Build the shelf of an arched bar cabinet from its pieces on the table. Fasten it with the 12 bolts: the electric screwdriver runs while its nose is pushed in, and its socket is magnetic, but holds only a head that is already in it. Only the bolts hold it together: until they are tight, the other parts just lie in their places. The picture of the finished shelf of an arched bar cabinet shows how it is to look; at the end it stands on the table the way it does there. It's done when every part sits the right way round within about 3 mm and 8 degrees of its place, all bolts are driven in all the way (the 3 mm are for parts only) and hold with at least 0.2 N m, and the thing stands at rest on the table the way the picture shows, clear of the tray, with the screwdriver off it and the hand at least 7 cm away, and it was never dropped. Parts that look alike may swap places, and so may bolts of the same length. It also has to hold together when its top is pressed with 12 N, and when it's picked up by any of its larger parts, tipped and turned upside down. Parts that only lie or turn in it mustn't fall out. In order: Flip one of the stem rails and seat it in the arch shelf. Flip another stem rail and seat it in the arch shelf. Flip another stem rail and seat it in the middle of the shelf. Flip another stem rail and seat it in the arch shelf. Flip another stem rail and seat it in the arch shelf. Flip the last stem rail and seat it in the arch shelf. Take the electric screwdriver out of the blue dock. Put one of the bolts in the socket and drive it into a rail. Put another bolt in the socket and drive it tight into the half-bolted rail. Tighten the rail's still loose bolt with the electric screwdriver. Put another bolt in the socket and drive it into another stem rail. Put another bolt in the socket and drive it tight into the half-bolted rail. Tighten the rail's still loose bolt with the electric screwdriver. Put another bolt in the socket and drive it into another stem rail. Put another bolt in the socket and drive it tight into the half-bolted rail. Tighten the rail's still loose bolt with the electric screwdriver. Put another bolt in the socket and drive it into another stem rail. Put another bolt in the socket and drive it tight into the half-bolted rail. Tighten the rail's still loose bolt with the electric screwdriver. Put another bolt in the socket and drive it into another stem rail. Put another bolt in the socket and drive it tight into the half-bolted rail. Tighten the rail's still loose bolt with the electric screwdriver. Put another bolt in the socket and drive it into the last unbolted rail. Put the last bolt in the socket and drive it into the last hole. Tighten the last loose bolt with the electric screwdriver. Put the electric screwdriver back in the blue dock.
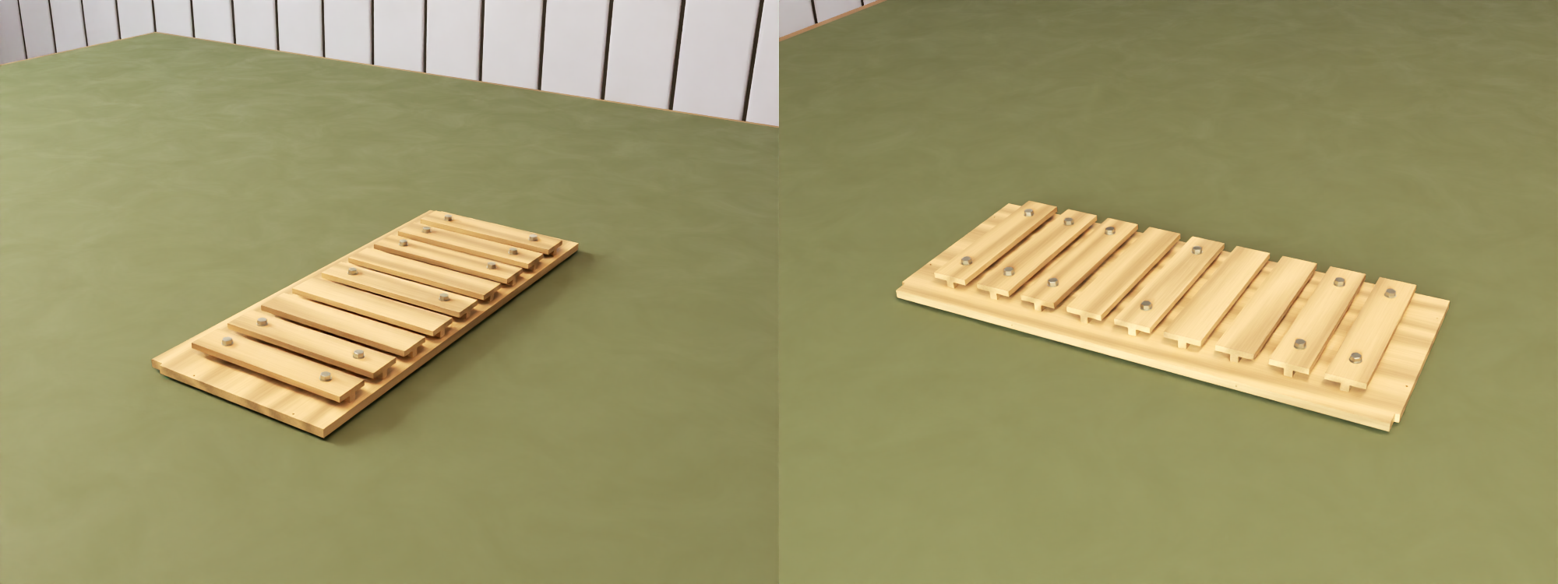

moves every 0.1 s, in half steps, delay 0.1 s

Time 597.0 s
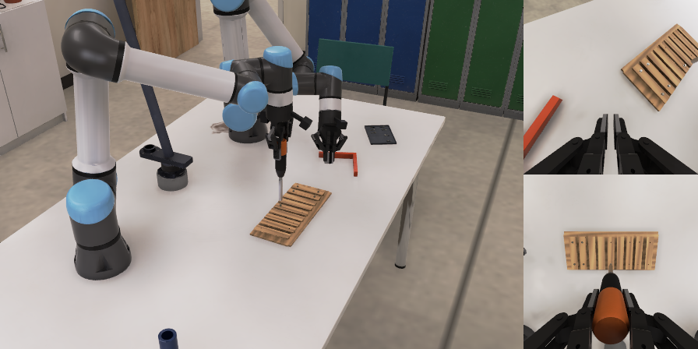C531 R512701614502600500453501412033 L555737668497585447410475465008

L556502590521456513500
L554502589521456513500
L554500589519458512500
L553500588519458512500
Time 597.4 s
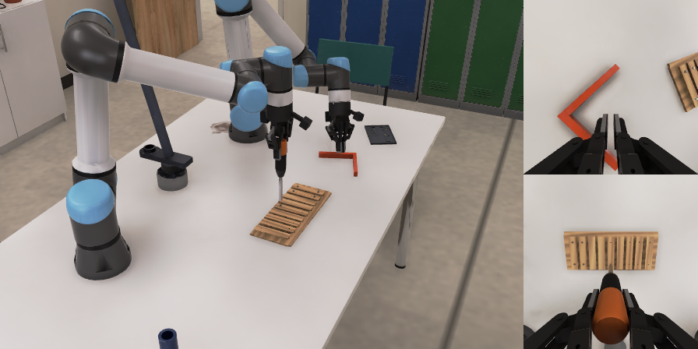C531 R511701614502600500453501412033 L567738687504591460429474435008

L554500586519458512500
L553500588519460512500
L553500591518462510500
L555500592518462510500
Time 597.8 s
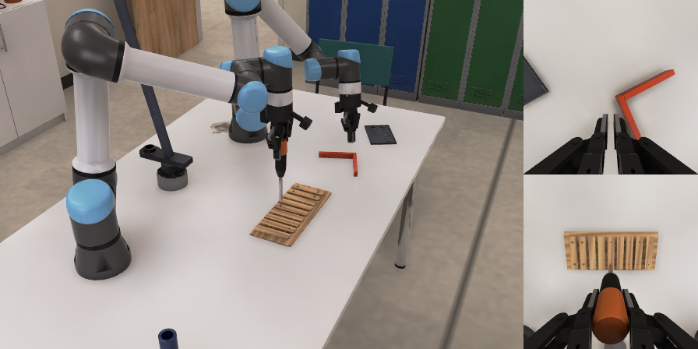C531 R512701614502600500453501412033 L578738706506596473454478414008

L553500591518462510500
L552498589518464510500
L552498589519464509500
L551502586517466508500
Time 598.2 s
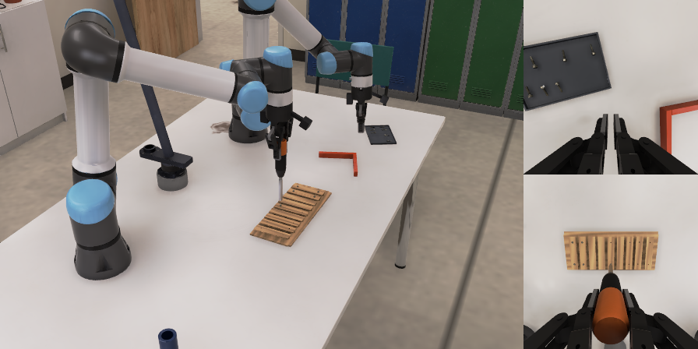C531 R512701614502600500453501412033 L590737725503599485481486403008

L545508578516470506500
L537514563514476505500
L527518545510482504500
L514520526506490503500
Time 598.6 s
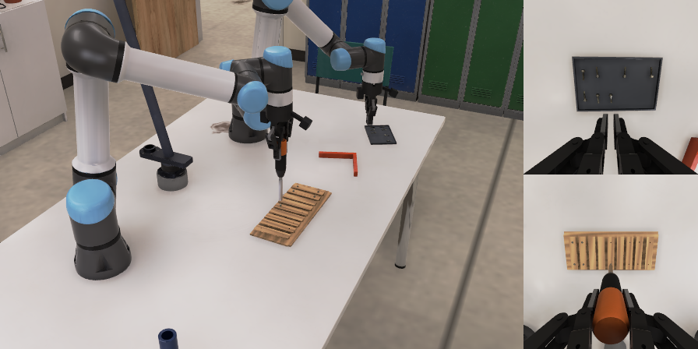C531 R511701614502600499453501412033 L600739741500600497504497400008

L506518511
hold
L500504500501500499500
hold
